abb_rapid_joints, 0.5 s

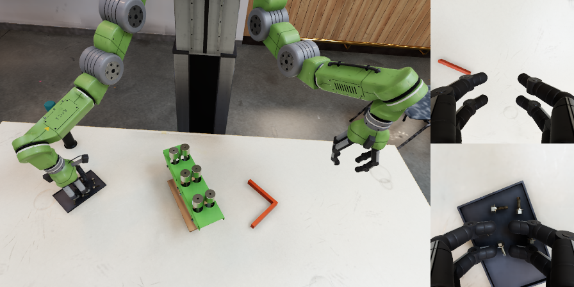R joints 30 33 -1 42 153 105 85, 481 -398 765, -13 20 -97, 86 51 -1, 14, tips 18 -14 130, 18 15 131, -18 16 130, -18 -15 130. L joints 30 7 59 48 61 -149 -79, 498 441 1019, 0 0 -100, 35 94 0, 42, tips 18 29 147, 18 -29 147, -18 -29 146, -18 29 147. Torso joints 801. Base. Camera 970 25 1591, -66 4 -75, -2 100 7
T_ROB_R: MoveAbsJ [30.2,33.3,-0.8,42.3,153.1,105.4,84.6], vmax, fine, tool0;
T_ROB_R: g_MoveTo 13.7;
T_ROB_R: Set_thumb [18.4,-14.4,130.5];
T_ROB_R: Set_index [18.4,15.3,130.5];
T_ROB_R: Set_middle [-18.4,15.6,129.7];
T_ROB_R: Set_ring [-18.4,-15.2,129.8];
T_ROB_L: MoveAbsJ [30.3,6.5,58.9,48.2,61.4,-149.3,-79.5], vmax, fine, tool0;
T_ROB_L: g_MoveTo 42.1;
T_ROB_L: Set_thumb [18.4,29.1,146.6];
T_ROB_L: Set_index [18.4,-29.0,146.6];
T_ROB_L: Set_middle [-18.4,-28.9,146.4];
T_ROB_L: Set_ring [-18.4,29.2,146.5];
Set_torso [801.1];
Set_base [0.0,0.0,0.0];

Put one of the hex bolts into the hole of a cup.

T_ROB_R: MoveAbsJ [30.2,33.6,-1.1,41.8,153.5,104.8,84.8], vmax, fine, tool0;
T_ROB_R: g_MoveTo 0.0;
T_ROB_R: Set_thumb [18.4,-8.5,127.7];
T_ROB_R: Set_index [18.4,6.0,126.6];
T_ROB_R: Set_middle [-18.4,6.4,126.6];
T_ROB_R: Set_ring [-18.4,-6.7,126.5];
T_ROB_L: MoveAbsJ [30.4,6.4,59.0,48.2,61.4,-149.4,-79.5], vmax, fine, tool0;
T_ROB_L: g_MoveTo 41.6;
T_ROB_L: Set_thumb [18.4,28.2,146.9];
T_ROB_L: Set_index [18.4,-28.6,146.7];
T_ROB_L: Set_middle [-18.4,-29.5,146.3];
T_ROB_L: Set_ring [-18.4,29.9,146.6];
Set_base [0.2,0.0,0.0];
